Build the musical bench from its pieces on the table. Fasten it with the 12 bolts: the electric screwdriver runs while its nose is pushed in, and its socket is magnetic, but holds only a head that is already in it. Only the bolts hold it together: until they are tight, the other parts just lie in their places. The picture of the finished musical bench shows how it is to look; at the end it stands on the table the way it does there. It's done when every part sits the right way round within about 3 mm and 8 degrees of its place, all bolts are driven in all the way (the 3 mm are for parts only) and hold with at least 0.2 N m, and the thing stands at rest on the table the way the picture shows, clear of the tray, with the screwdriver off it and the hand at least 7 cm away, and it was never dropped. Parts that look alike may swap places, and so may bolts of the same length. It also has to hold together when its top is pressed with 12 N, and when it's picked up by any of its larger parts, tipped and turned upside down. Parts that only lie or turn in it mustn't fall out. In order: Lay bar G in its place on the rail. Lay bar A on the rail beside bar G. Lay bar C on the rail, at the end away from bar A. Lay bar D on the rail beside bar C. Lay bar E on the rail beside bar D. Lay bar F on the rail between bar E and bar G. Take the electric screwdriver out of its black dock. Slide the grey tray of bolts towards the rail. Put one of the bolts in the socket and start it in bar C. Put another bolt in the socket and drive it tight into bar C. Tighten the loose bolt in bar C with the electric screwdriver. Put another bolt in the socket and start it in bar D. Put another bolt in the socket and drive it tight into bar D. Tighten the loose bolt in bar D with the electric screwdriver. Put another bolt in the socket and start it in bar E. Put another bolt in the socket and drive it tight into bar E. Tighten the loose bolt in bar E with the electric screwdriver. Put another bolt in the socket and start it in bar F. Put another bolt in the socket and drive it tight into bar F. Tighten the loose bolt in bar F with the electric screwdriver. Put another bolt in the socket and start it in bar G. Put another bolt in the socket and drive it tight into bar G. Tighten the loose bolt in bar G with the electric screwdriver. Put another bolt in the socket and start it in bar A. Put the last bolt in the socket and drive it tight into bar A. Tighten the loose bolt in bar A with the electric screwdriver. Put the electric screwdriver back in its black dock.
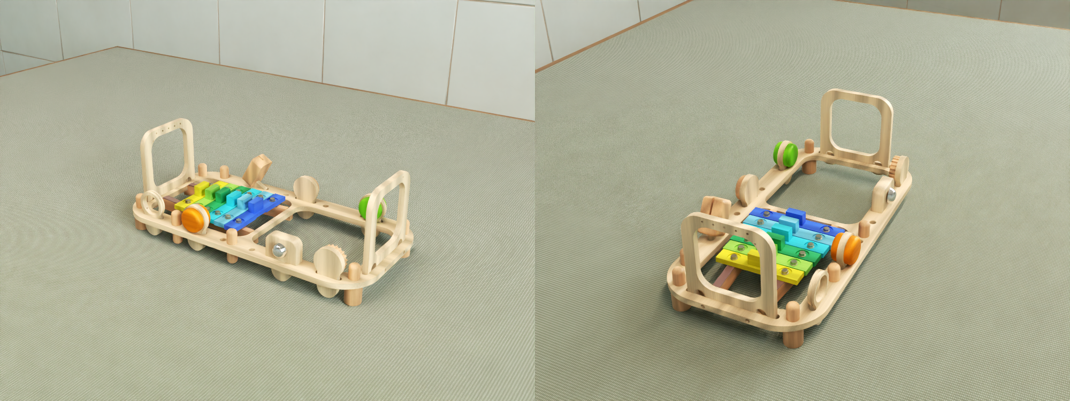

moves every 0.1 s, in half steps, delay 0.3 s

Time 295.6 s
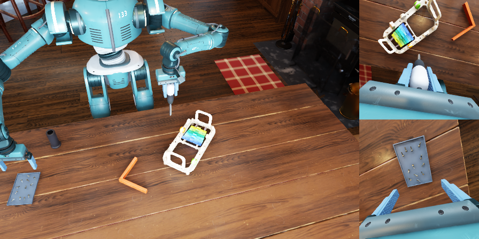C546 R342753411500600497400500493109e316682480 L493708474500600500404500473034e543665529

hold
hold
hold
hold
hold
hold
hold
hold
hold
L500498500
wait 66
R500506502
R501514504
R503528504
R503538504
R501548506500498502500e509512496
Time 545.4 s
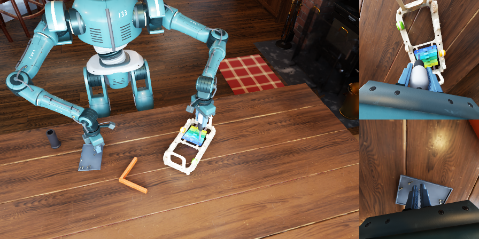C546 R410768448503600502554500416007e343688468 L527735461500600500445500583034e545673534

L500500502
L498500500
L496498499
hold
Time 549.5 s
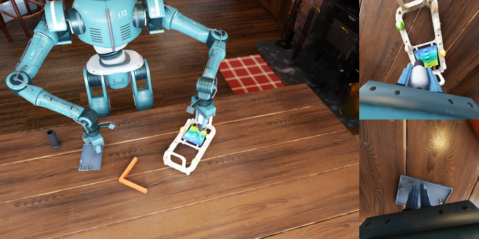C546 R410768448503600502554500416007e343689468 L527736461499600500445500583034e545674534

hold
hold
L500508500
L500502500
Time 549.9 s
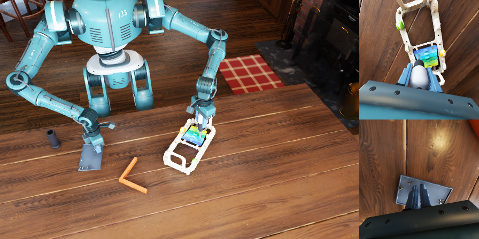C546 R410767448503600502554500416007e343689468 L527736461499600500445500583034e545674534

L500496500
hold
hold
hold
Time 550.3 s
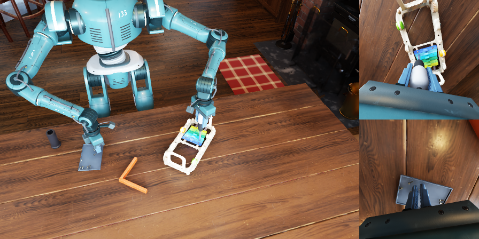C546 R410767448503600502554500416007e343689468 L527736461499600500445500583034e545674534

hold
hold
hold
hold
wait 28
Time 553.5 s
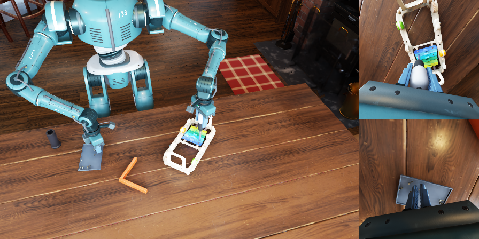C546 R410768448503600502554500416007e343688468 L527736461499600500445500583034e545674534

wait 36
R497502496500498500500
R495504495500496500500
R493508495
R493508495
R493508495
R493508495
R493510497
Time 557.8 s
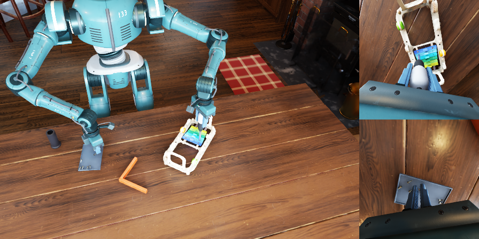C546 R410768447503600502556500417007e343689468 L527736461499600500445500583034e545674534

R498512500
R500512500
R502510500
R500508500
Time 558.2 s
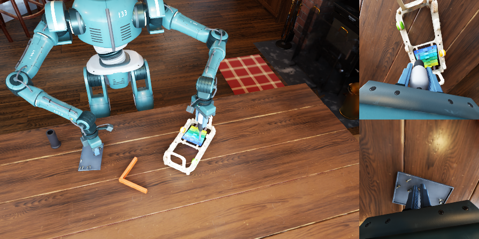C546 R408770446503600502556500417007e342689469 L527736461499600500445500583034e545674534

R500500500500500500493 L500498500
hold
hold
hold
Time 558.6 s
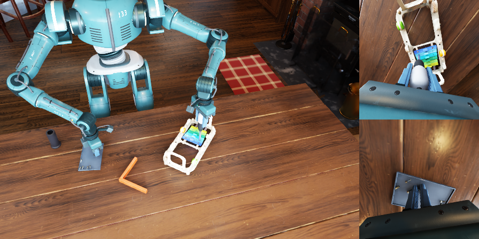C546 R408772446503600502556500417007e342690469 L527736461499600500445500583034e545674534

hold
hold
hold
R500496500
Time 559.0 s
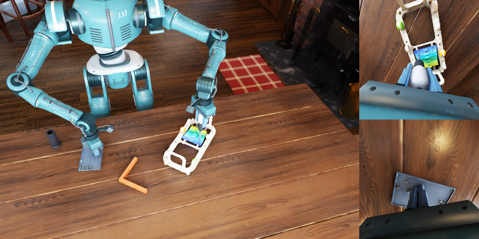C546 R408772446503600502556500417002e342690469 L527736461499600500445500583034e545674534

R500492500
R500486498
R500484500
R500488500
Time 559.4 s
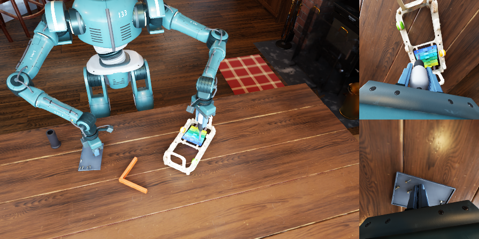C546 R408771446503600502556500417002e342690469 L527736461499600500445500583034e545674534

hold
hold
hold
hold
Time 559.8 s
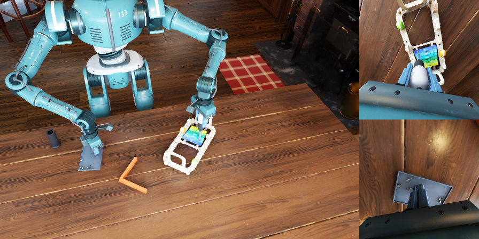C546 R408769446503600502556500417002e342689469 L527736461499600500445500583034e545674534

hold
hold
hold
hold
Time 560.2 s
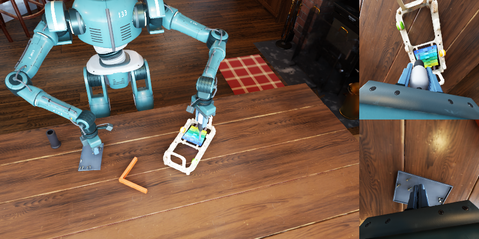C546 R408769446503600502556500417002e342689469 L527736461499600500445500583034e545674534

hold
hold
hold
hold
